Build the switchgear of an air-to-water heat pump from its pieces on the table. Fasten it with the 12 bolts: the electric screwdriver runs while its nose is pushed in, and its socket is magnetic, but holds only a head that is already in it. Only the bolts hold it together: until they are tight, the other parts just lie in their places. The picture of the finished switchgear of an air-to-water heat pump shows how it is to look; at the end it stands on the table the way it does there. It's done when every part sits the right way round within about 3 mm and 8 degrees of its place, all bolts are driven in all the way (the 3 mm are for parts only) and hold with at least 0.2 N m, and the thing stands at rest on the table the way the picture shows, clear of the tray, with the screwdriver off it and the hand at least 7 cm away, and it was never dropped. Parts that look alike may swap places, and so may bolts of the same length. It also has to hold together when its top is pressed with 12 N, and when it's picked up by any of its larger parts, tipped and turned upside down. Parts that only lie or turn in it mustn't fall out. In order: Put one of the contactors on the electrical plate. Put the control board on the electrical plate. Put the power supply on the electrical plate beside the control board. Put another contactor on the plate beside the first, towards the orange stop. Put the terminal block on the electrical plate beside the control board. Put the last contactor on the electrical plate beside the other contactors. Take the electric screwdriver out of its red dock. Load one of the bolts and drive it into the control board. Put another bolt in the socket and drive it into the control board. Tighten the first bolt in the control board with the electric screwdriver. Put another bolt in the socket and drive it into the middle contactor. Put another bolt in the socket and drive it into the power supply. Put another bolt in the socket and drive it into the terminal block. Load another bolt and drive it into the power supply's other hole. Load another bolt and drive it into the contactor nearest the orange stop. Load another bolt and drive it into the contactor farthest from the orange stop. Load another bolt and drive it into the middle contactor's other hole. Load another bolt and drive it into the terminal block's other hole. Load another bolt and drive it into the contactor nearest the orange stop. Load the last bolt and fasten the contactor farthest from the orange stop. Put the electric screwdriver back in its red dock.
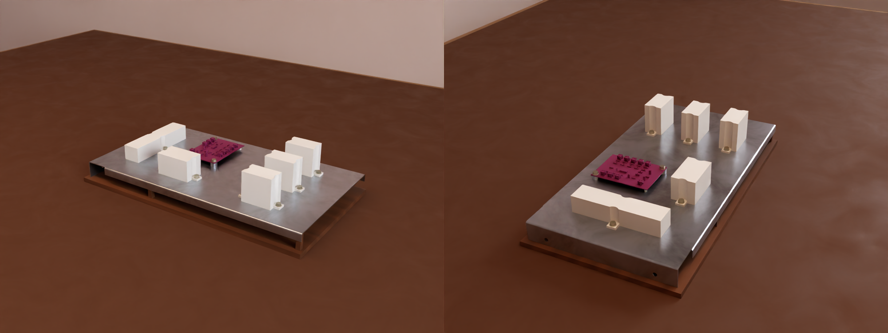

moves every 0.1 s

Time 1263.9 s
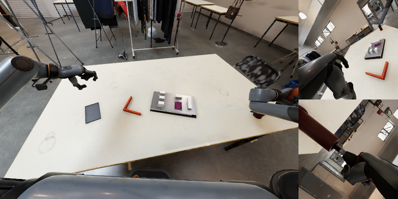C551 R695606328577500436564501577000t538558605i524537569m506536569r487533563e623551267 L419590350525595517426530440028t517484608i527423609m506456575r487459566e375568243

R499514500i498509487m503509489r502511491
R498511500i498509487m503509489r502511491
R499508500i498509486m503509489r502511491
R499504500i498509486m503509489r502511491
Ri498509486m503509489r502511491
